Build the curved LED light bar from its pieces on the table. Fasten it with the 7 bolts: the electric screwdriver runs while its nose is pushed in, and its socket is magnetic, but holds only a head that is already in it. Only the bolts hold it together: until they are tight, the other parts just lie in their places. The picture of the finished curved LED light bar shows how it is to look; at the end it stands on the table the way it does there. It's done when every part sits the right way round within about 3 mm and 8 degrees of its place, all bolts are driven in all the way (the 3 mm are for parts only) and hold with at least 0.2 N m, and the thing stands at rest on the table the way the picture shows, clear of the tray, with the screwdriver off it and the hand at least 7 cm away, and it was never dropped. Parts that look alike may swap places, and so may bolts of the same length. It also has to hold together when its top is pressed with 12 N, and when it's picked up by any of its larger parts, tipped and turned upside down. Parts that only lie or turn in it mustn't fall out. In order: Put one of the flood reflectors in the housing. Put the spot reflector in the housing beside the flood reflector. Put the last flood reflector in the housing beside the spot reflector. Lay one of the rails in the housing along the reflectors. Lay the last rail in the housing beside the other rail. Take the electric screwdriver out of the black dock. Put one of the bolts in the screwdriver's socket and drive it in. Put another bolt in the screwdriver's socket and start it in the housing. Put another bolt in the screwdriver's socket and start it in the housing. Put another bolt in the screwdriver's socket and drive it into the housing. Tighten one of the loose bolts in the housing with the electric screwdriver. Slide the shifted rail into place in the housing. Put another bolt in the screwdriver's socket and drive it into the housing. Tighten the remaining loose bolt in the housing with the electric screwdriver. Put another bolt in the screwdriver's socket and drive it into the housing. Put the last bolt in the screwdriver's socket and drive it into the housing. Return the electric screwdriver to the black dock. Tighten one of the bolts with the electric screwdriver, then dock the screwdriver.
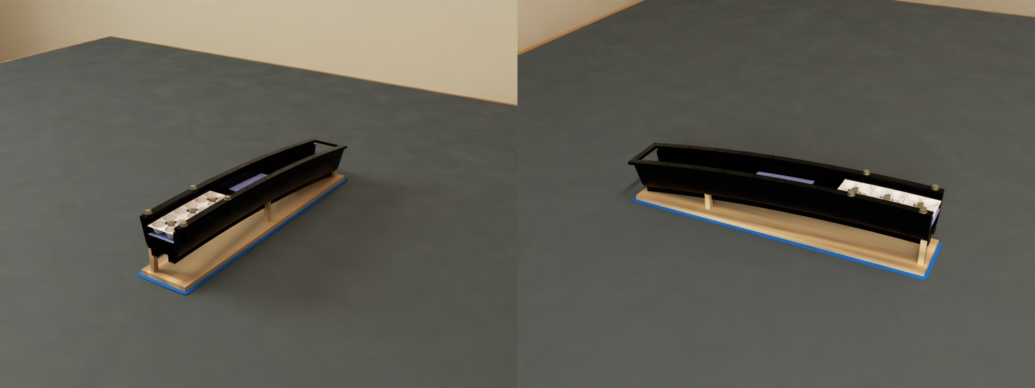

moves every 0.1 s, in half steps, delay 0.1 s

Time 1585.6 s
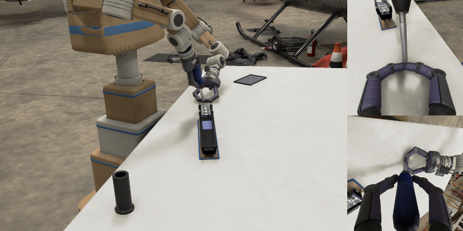C521 R517602619527586544532449580026t500479645i500521646e454518562 L523629632469550419407500536000t500507630i500494630e528574739

R499504506 Lt500498499i500508494
L498496499t500497499
Li500509493
R498502504 Li500510493
Lt500496498i500511492
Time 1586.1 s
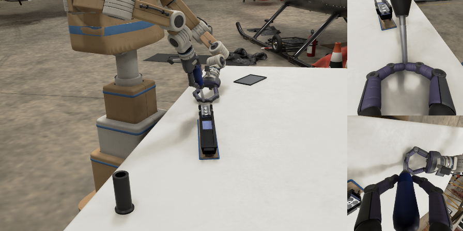C521 R518602620527586544532449580026t500479645i500521646e455519563 L523629632469550419407500536000t500507630i500494630e528574739

R496504505 Lt500495498
Li500512491
Lt500494497i500513490
hold
Li500514490
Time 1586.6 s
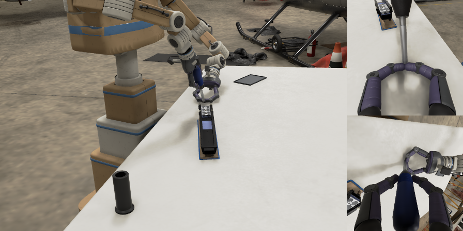C521 R518603620528585544532449580026t500479645i500521646e454519563 L523629632469550419407500536000t500507629i500494630e528574739

Li500513490
hold
Lt500496499i500511492
Lt500497499i500509493
Re490568498 Lt500498500i500508494
